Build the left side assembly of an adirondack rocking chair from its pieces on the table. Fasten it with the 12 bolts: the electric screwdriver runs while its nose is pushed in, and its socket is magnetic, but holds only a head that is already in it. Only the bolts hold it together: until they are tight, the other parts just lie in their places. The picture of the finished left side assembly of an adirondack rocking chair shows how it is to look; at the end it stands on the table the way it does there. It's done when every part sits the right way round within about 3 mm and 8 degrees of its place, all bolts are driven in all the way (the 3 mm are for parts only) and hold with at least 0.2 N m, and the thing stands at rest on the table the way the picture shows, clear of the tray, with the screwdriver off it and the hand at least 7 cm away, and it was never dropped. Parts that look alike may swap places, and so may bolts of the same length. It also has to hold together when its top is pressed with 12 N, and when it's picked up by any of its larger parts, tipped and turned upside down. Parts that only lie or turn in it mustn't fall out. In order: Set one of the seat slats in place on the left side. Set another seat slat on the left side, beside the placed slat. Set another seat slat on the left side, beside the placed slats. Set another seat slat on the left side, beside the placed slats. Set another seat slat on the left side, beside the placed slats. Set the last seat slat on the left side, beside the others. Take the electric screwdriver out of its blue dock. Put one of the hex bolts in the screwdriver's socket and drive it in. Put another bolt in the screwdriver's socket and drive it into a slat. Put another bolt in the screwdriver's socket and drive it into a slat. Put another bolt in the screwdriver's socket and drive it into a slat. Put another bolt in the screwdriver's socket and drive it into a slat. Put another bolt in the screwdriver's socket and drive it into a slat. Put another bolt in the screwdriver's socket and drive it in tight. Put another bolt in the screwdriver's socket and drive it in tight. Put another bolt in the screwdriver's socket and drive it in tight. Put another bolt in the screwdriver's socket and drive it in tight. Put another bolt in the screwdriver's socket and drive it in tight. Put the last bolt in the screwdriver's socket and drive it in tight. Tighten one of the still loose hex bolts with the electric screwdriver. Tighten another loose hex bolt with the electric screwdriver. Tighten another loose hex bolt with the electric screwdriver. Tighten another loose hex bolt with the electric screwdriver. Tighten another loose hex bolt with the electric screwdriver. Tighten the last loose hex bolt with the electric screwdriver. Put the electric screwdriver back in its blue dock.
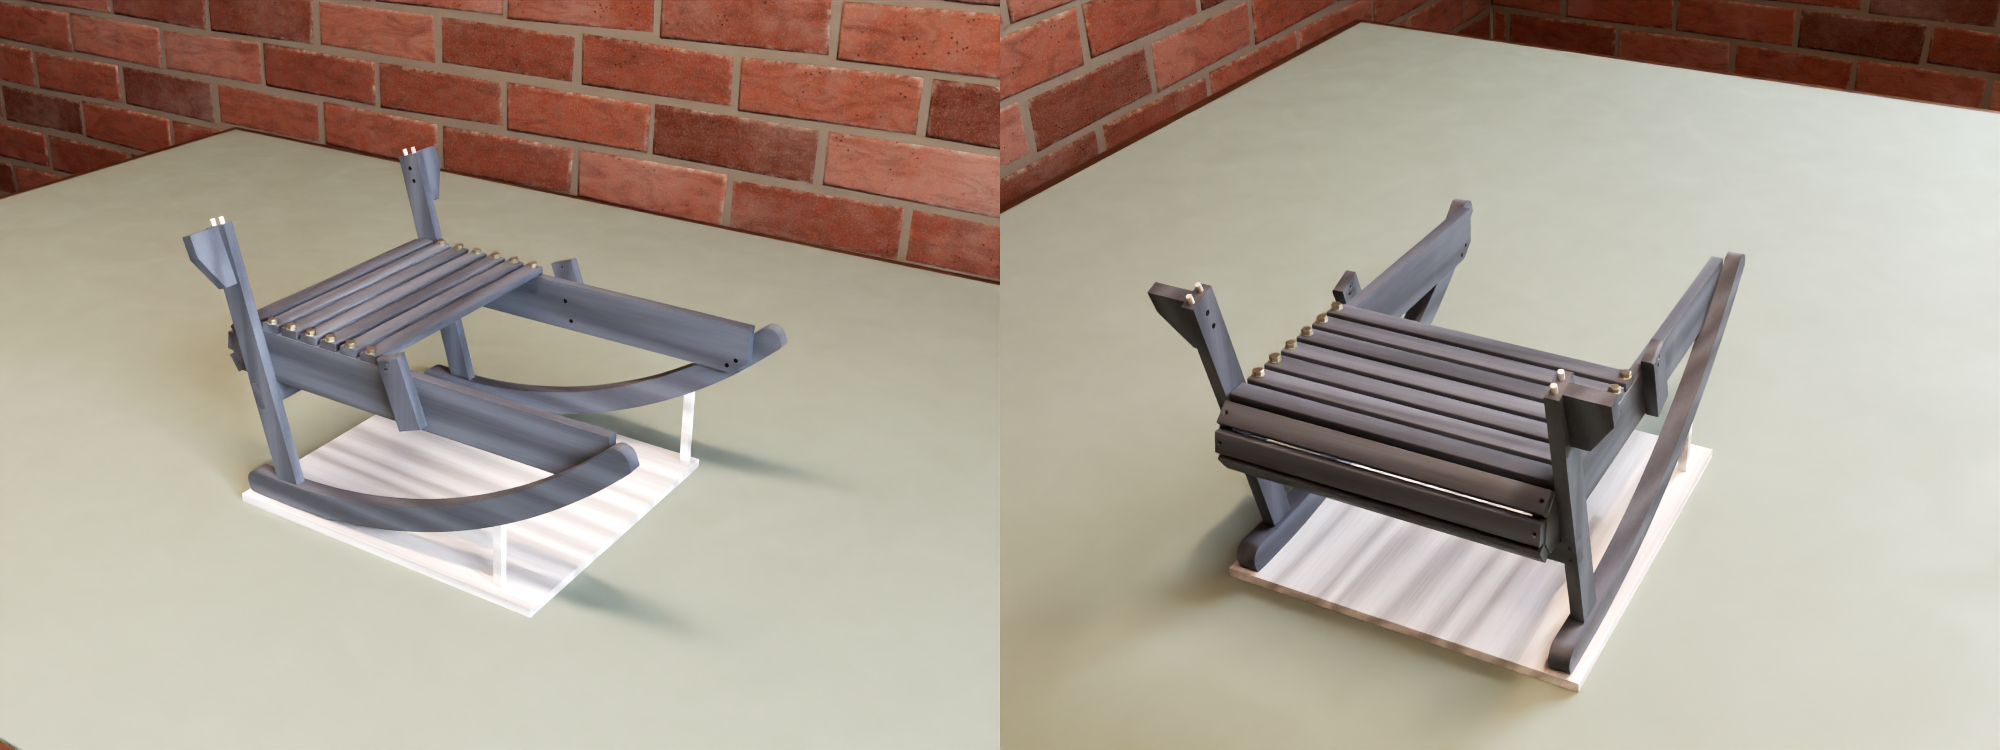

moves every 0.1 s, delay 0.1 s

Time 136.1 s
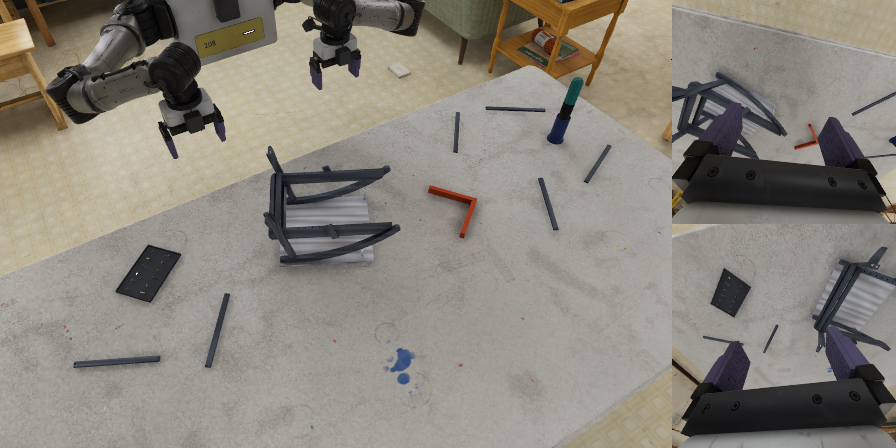C550 R425685461500600500588500548094e358673492 L498696532499600501587501548094e545685590

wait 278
R500497500 L500497500
R500491500e500491500 L500491500e500491500
R500484500e500483500 L500484500e500483500
R500478500e499477500 L500478499e500478500
R500475500e500474500 L500475500e500474500
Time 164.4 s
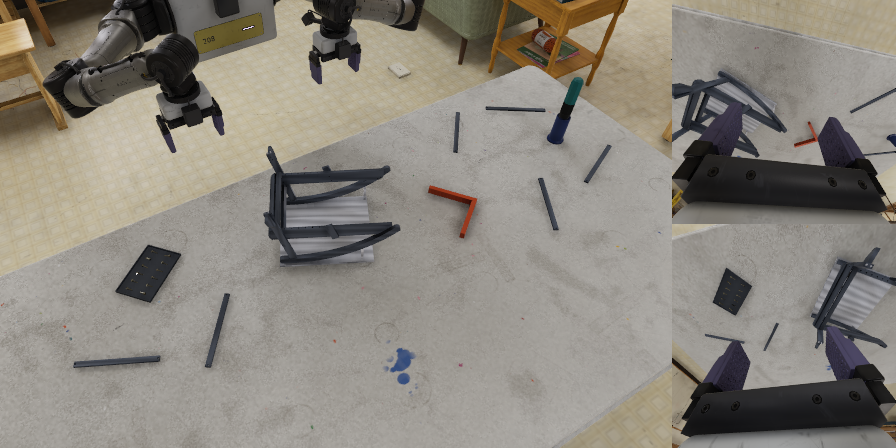C550 R425679461500600500588500548094e358667492 L498689532499600501587501548094e545678589

R500470500e500470500 L500470500e500470500
R500468500e500468499 L500468500e500468500
R500466500e500466499 L500467500e500466500
R500466500e500466498 L500467500e500466500
R500468500e499468497 L500468500e501468500
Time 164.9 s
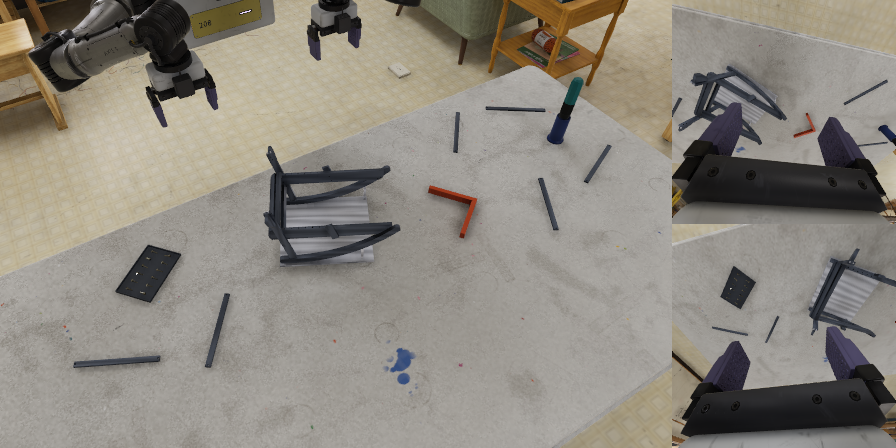C550 R425661461500600500588500548094e358649492 L498672532499600501587501548094e545660590

R500471500e499470497 L500470500e501470500
R501475500e498473496 L500474500e501474500
R500479500e498478495 L500479500
R500484500e498484495 L500485500
R500491499e498491495 L500492500
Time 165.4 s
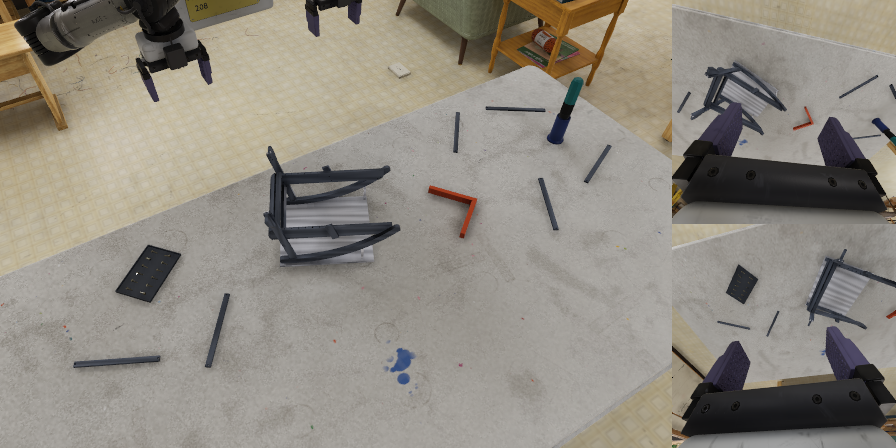C550 R425648461500600500588500548094e358636493 L498658532499600501588501548094e545647590

Le500500499
hold
hold
R500498501
hold
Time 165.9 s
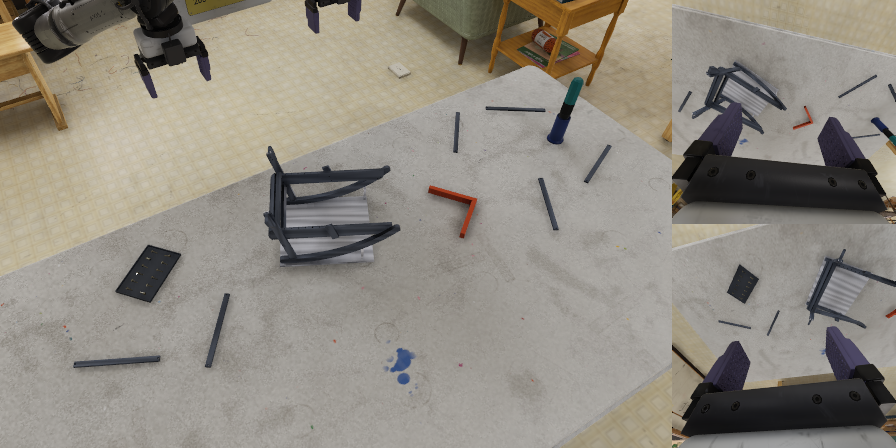C550 R425647461500600500588500548094e359636492 L498658532499600501587501548094e545647590

R500500500
hold
L501500500500500500460
L503502498500501501460
L506506497500502502460e504498506
L512512496500503502500e507496511
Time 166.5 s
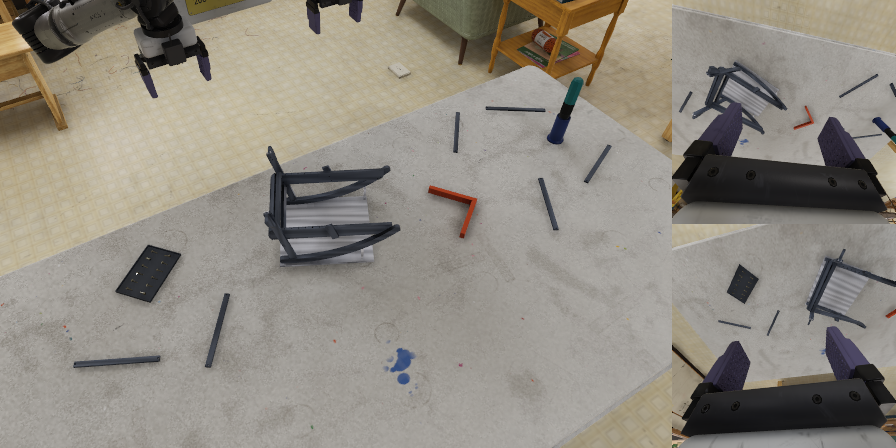C550 R425647461500600500588500548094e358636492 L499659531497600501588502547094e546647591

L518517495499504503500e509497515
L524524492499506505500e511496519
L530528491499507506500e510500519
L534532491498507505460
L535535493498508505500
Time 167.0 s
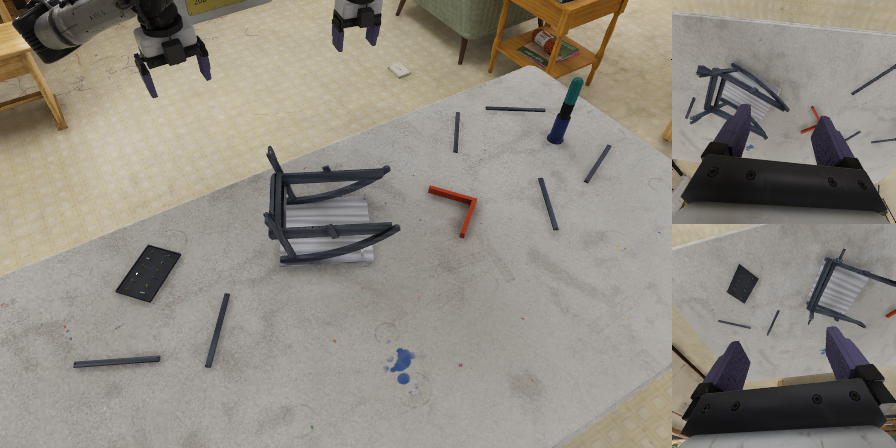C550 R425648461500600500588500548094e359637492 L513673527489599500592510537066e551648600

L535535495498508504500
L536537497498507502500e507517515
Re498497500 L536536501497507501500
L536534505497507501500
L535534507497507500500
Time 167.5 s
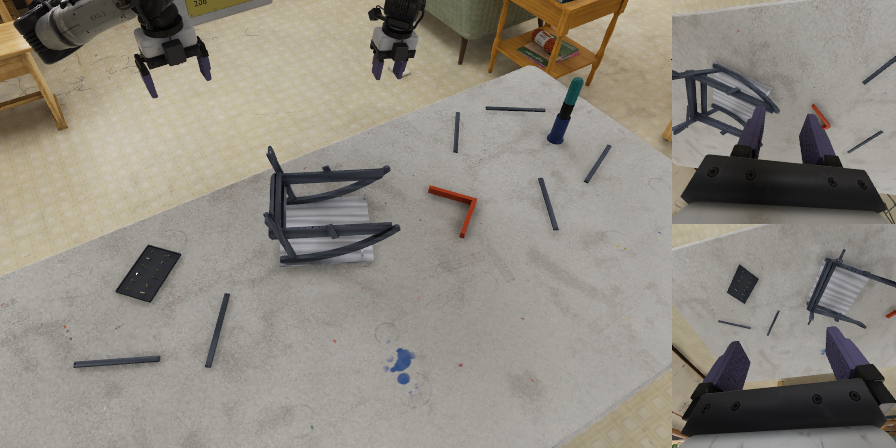C550 R425647461500600500588500548094e358635492 L533692526484599497596516522044e555657608

L536536508498506500500
L537535511498506499500e503521515
L537536513498507498500
L535535515498507497500
L533533517499507497500
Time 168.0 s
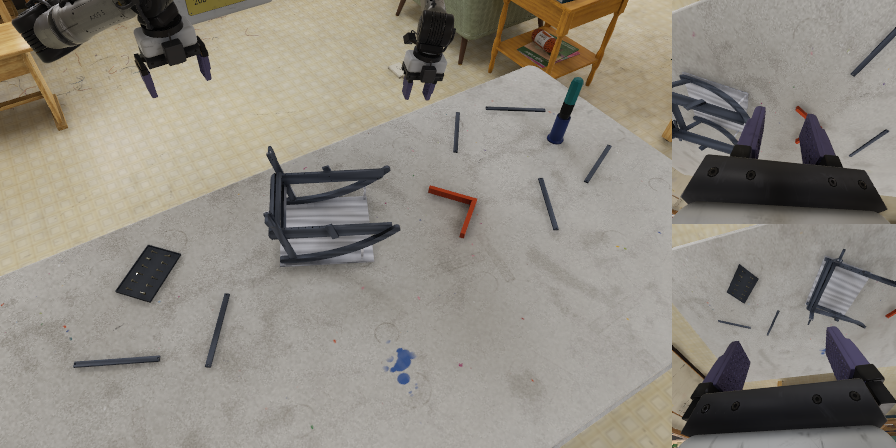C550 R425647461500600500588500548094e358636492 L553712532486599495599514509044e556667617

L532531519499507497500
L532529521499507497500
L533530523500507496500
L534531525501507496500
L533529527501507496500e502504515
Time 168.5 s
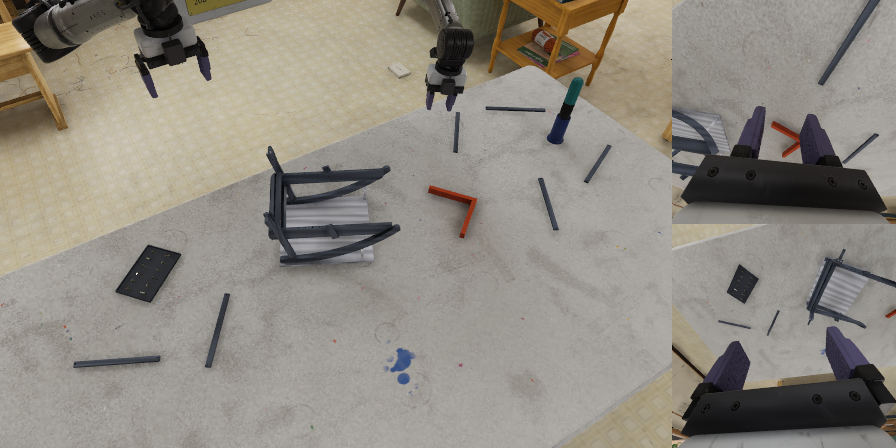C550 R425647461500600500588500548094e358636492 L571729544491600496600508496044e557672625

L531527529501508495500
L528527528501508495500
L524528526502506496500
L518524520501504497500
L513520514501503498500
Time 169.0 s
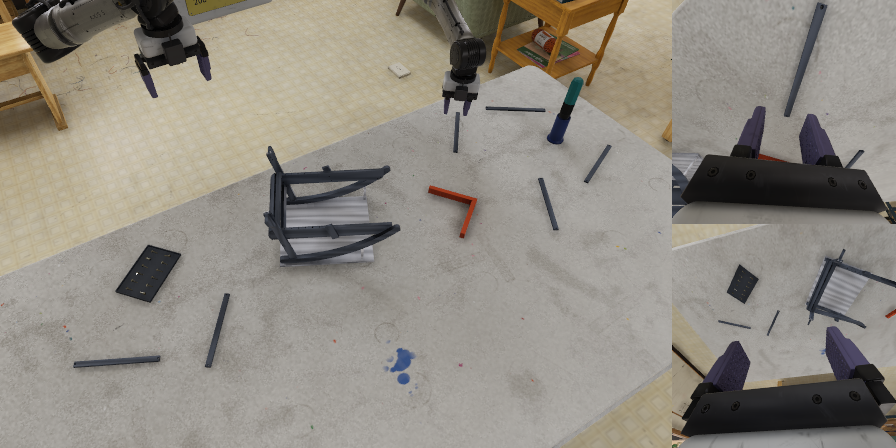C550 R425647461500600500588500548094e358636492 L586744558499600499599501483044e558675632

L508515508501502498500
L504510503500501499500
L501505500
L500502500
hold
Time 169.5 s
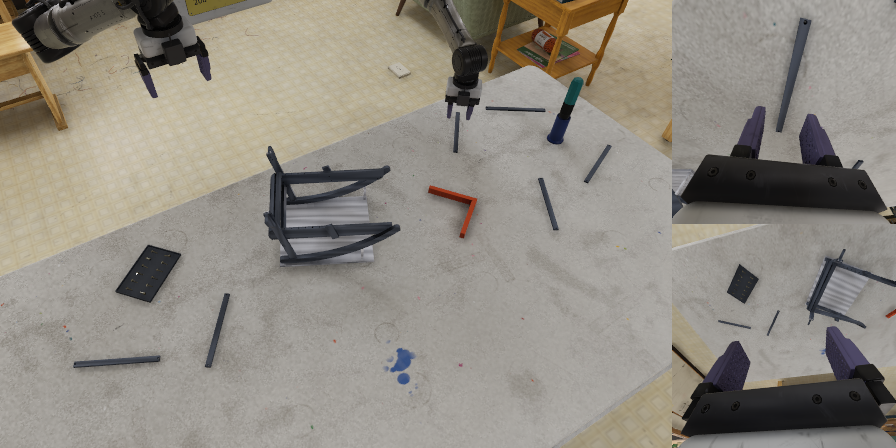C550 R425647461500600500588500548094e358636492 L588749561500600500598500481044e557677632

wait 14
L500500500500500500484
L501503500
L502507501
L502514502500501500500
L503520503
L503522503
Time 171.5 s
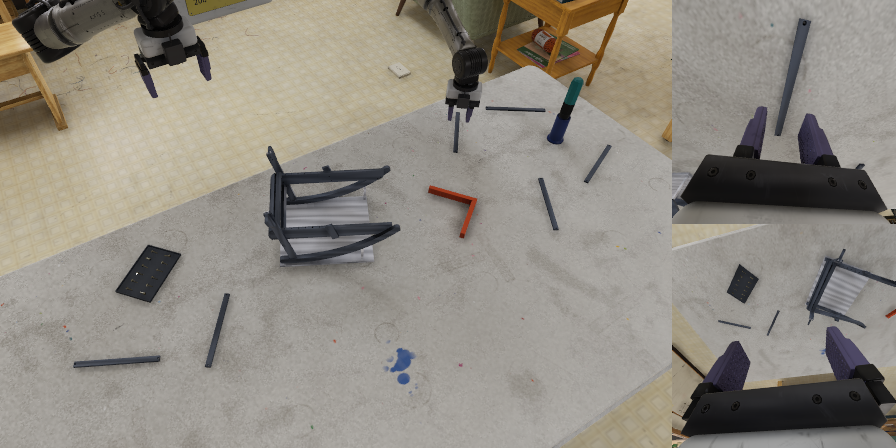C550 R425647461500600500588500548094e358636492 L589754561500600500598500481032e556680630

L503521503
L502517502
L501513501
L500510500
L500509500
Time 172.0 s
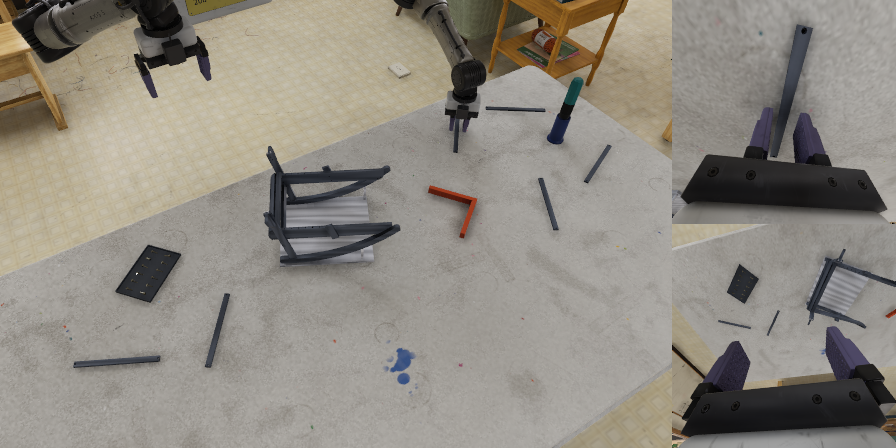C550 R425647461500600500588500548094e358636492 L590763562500600500598500481028e554684628

L500507500e499500496
L500505500
L501502500
L500501500500501500500
L500500500
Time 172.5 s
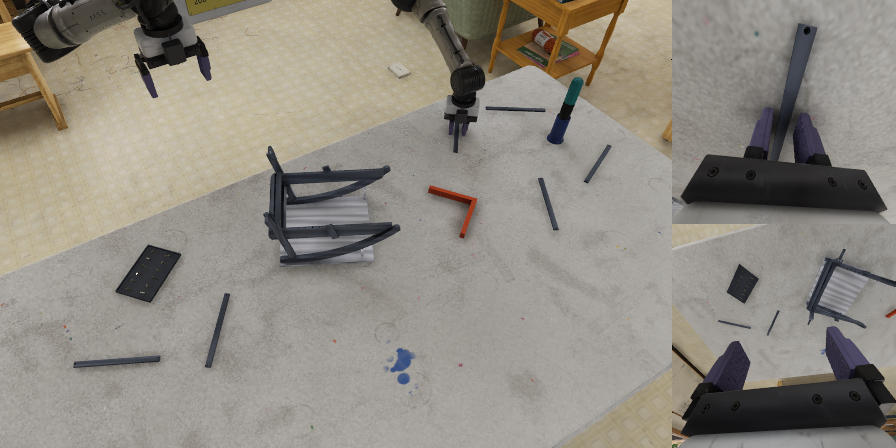C550 R425647461500600500588500548094e358636492 L590766562500600500598500481028e554685627

hold
L500500500500500500472
hold
hold
hold
hold
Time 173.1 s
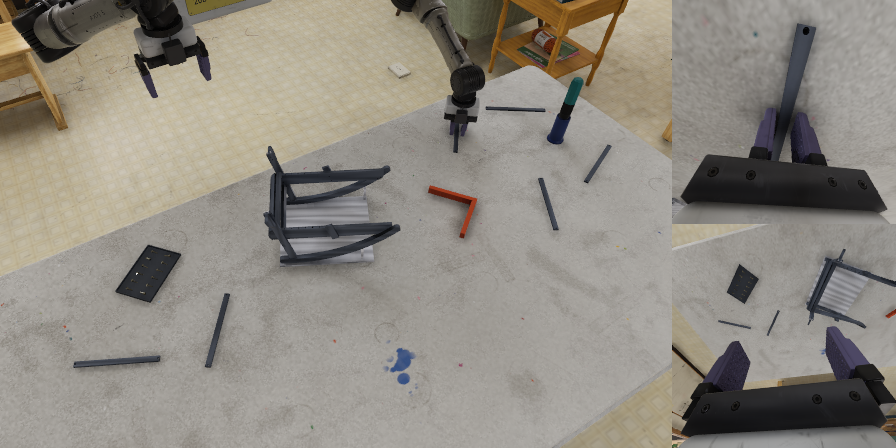C550 R425647461500600500588500548094e358636492 L590766562500600500598500480013e554685627

hold
hold
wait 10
R502501501499500499460 L500499500
R504503502496499497460 L500497500
R508507505492497495460e488498501 L500492500
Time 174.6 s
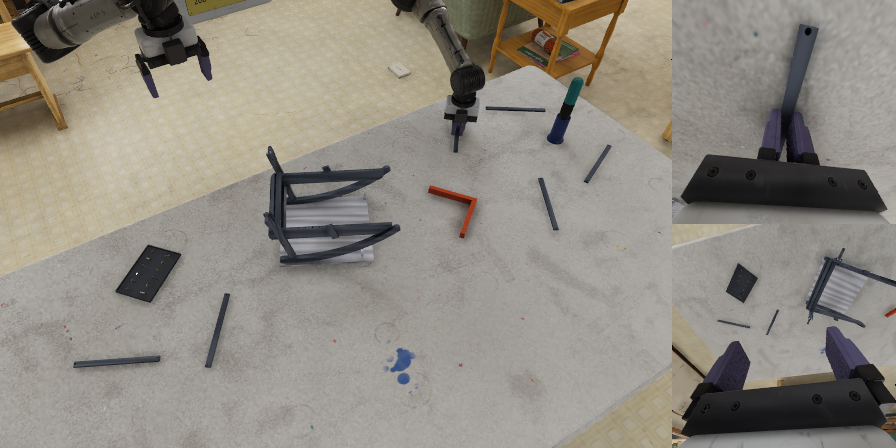C550 R426648462502600497587500549091e358636492 L590766562500600500598500480011e554684627

R513512508488496491460e482496502 L500485501
R518516512484493488460 L498479500499500499500
R523520516480490485463 L494474499497501497500
R526520517477488484500 L490470496494502495500
R525519516478487485500 L484467491489503492500
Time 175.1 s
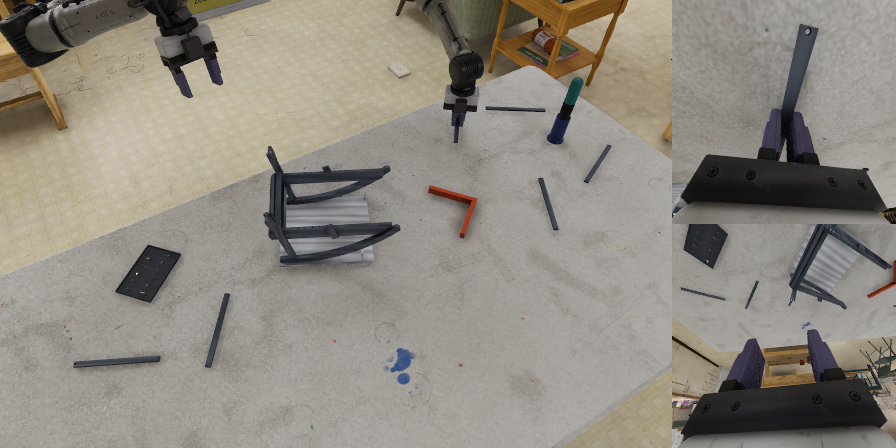C550 R437656468527591467579499562046e348641493 L588753562505600495597494478011e557678635

R525518515478485486500e488517501 L476467486485505489500
R525517515478483486500 L469469483481507487500
R525518516478481487500 L464471481478509488500
R525519517478480488500 L461470480476511489500
R524519518479479488500 L460469480475512490500
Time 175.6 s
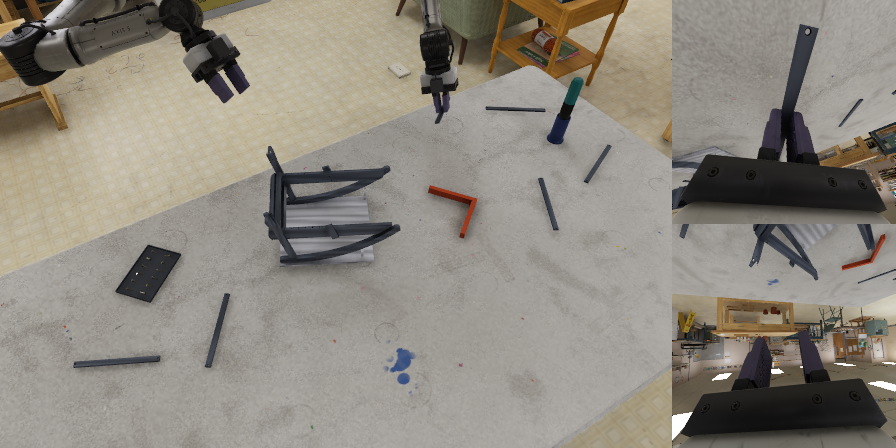C550 R451666477560561449556513582036e343652493 L570736552523588458589464473011e558672650

R523518518480477488500 L459470481475514492500
R523518519481476489500 L459472481476515494500
R523517519482476489500e497523503 L460473481477516496500
R522517519482475489500 L460472481478518498500e499502506
R521517518483474490500 L460472482478520499500
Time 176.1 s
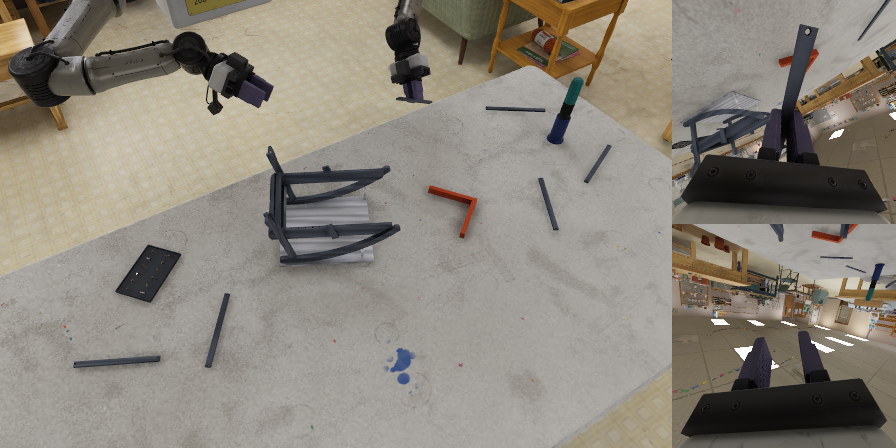C550 R464675488590529467521537590036e341666495 L548720542513557419576442471011e558673657

R520517519485473490500 L459470483479522500500
R520517520486472490500 L458470484480523502500
R518516519488473490500 L458469483482525503500
R517515518490473490500 L457469483483527504500
R518514518491474491500 L456468483485528505500
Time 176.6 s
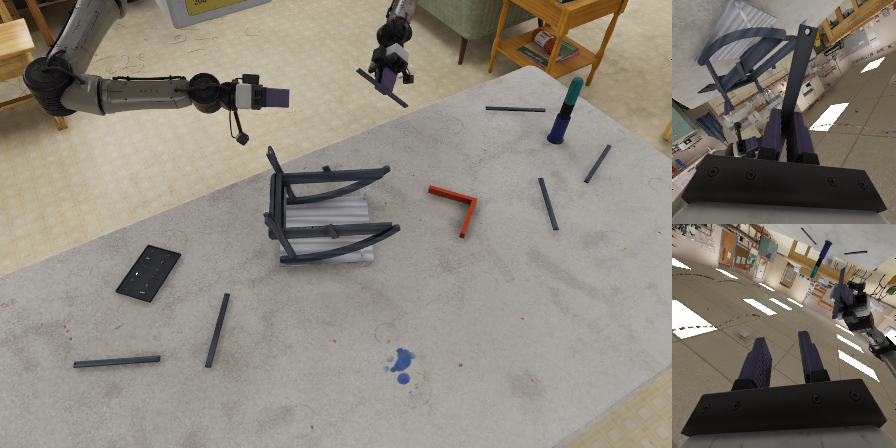C550 R474685499599509513485559579036e348670494 L524703534471524408564433462011e558672653

R520514520492474491500e533502496 L456468484487529505500e506478464
R519513520493477492500 L459470487490529505500
R517512518495483495500 L460475490493529505500
R514508514497489497500 L464478491494526504500
R511503510499494498500 L469480492496523503500
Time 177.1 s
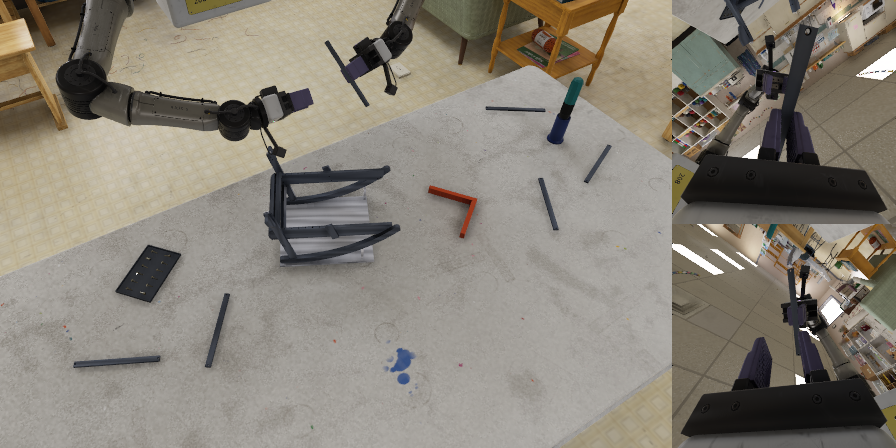C550 R484691509588501547466570562036e364672493 L502688527426504433545429445011e560662632

R507501506 L477484494497518503500
L485490496498512502500
L491495498499507501500
hold
hold
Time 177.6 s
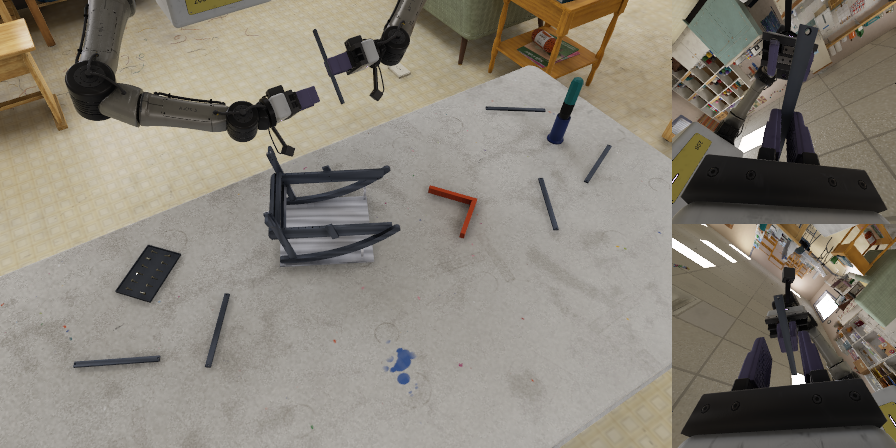C550 R486691510587500549465571562036e366672493 L494683525413500450535429439011e559660623

hold
L500500500
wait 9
R503500501
R506500503
R510500505
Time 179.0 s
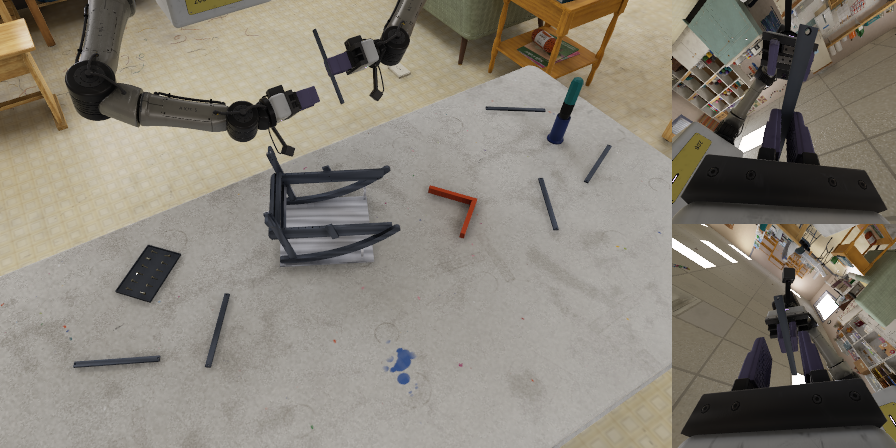C550 R487691511587500549465571562036e367673493 L494683526413500450535429439011e559660623

R513501508
R517501509
R519500510
R517499508
R514499507
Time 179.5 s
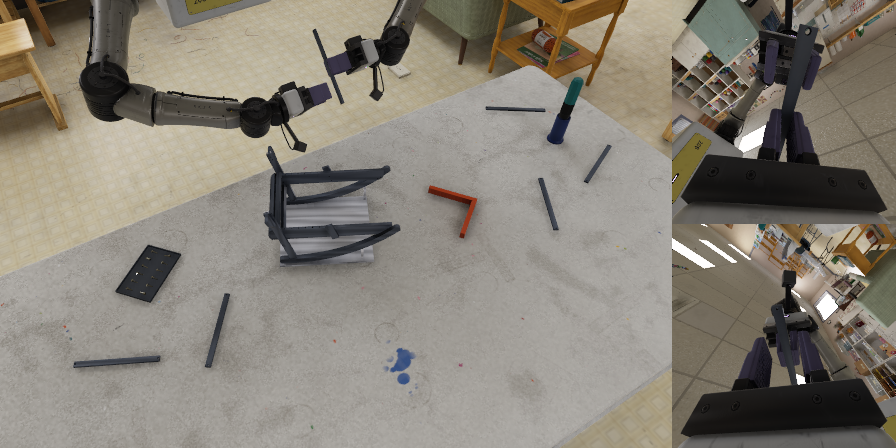C550 R494691515587500549465571562036e374674494 L494683526413500450535429439011e559660623

R510500505
R507500504
R505500503
R504500502
R502500501
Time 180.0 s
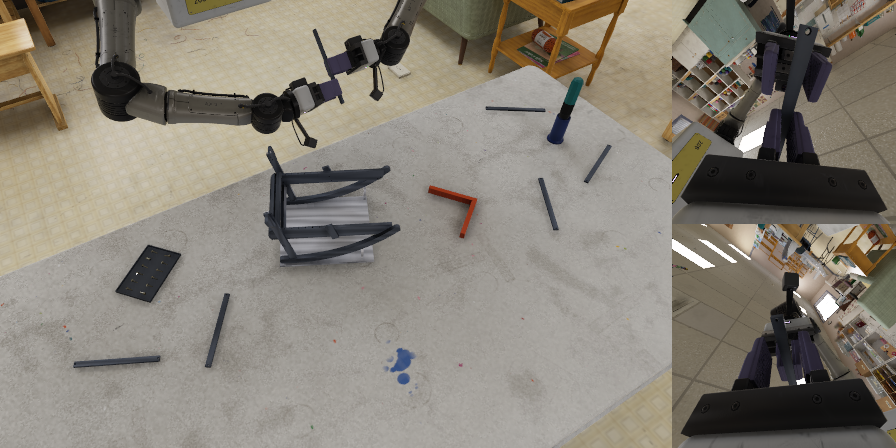C550 R500691518587500549465571562036e379675495 L494683526413500450535429439011e559660623

hold
R500500500
R500500500500500500464
hold
hold
hold
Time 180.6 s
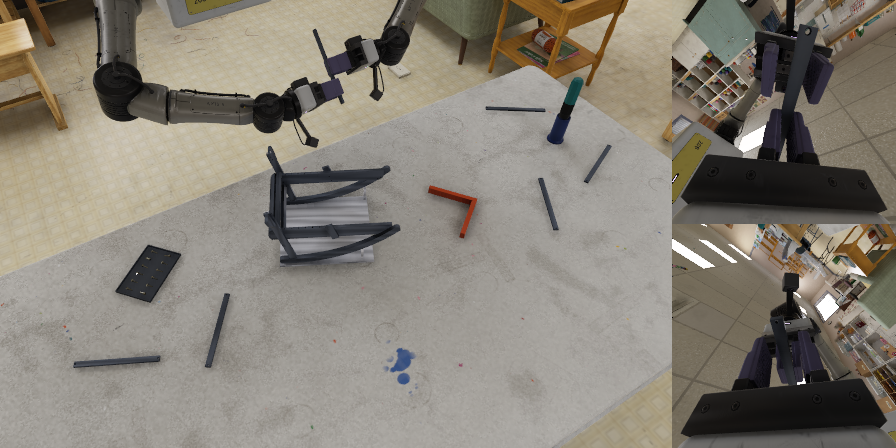C550 R500691518587500549465571562029e380675495 L494683526413500450535429439011e559660623

hold
hold
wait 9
L500500500500500500523
hold
hold
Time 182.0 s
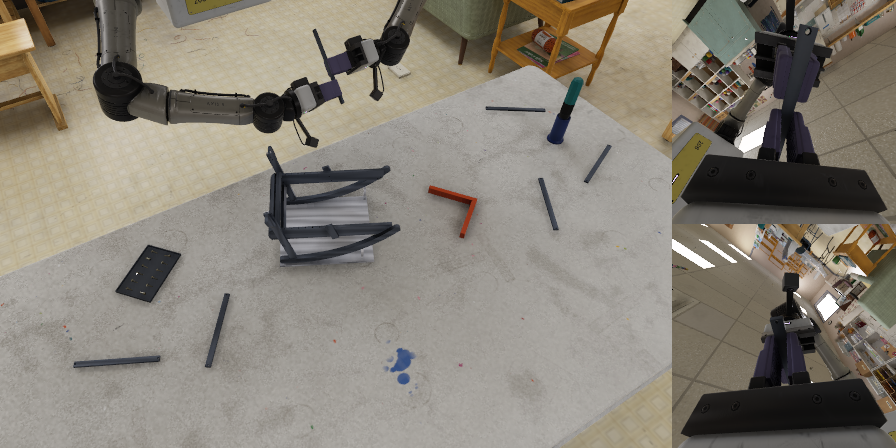C550 R500691518587500549465570562011e380675495 L494683526413500450535429439011e559660623

hold
hold
hold
hold
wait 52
R497500498500499500500 L503500502
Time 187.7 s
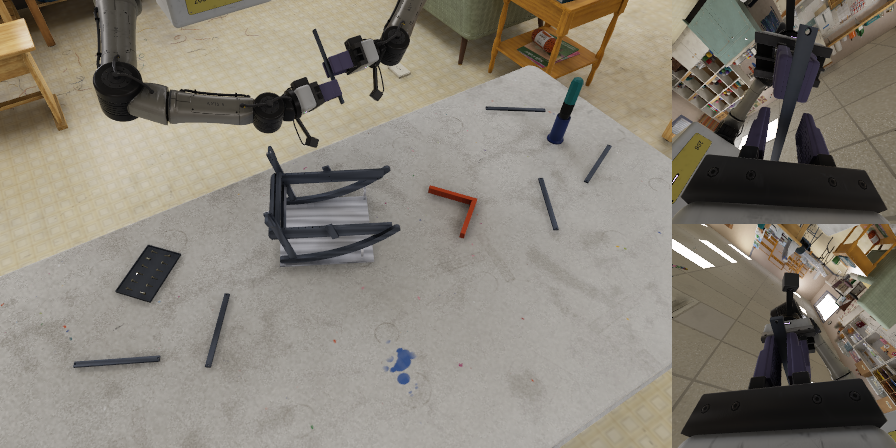C550 R500691518587500549465571562011e380675495 L494683526413500450535429439034e559660623

R493500497499498500500 L508500504
R487501497497495498500 L514500507499498499500
R481501498495491495500 L519501510498496498510
R475501501492486493500 L525505513497492497500
R471502505489481491500 L530509515496488495500
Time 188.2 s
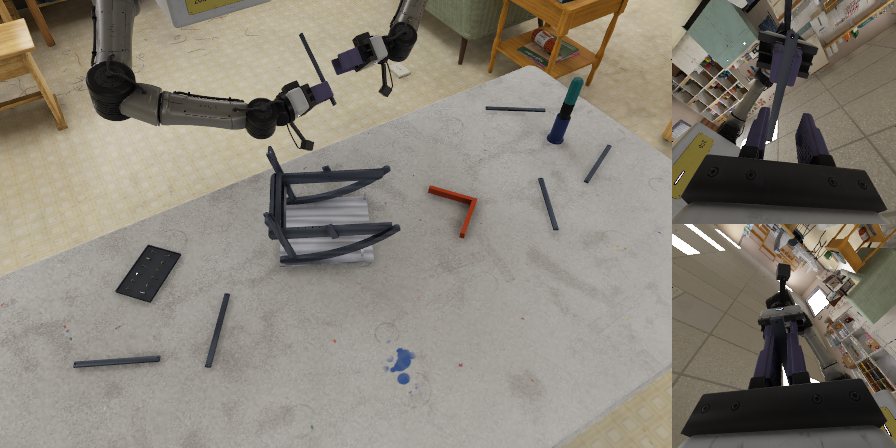C550 R492692517580499560462577551011e375673494 L503684530417500444537426444034e560660631

R471503508487477489500 L533513516494483491500
R471504510486475488500 L536516517492478488500
R471504511486473487500e508492499 L538519519493474485500
R471504510485473487500 L538520520495473483500e495507546
R473504509486475488500 L535519518497477484500
